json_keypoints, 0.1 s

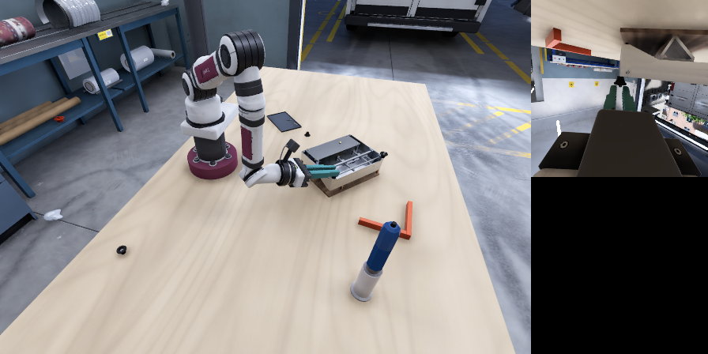R 408 -39 103, 78 58 -22, -59 80 0, 10. Camera 400 -648 591, -23 71 -66, 95 30 0
{"arm": {"points": [314.1, -108.3, 129.3, 417.1, -50.9, 102.5, 399.2, -26.7, 102.5]}}

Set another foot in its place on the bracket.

{"arm": {"points": [314.1, -109.0, 135.0, 417.1, -51.6, 108.2, 399.2, -27.4, 108.2]}}
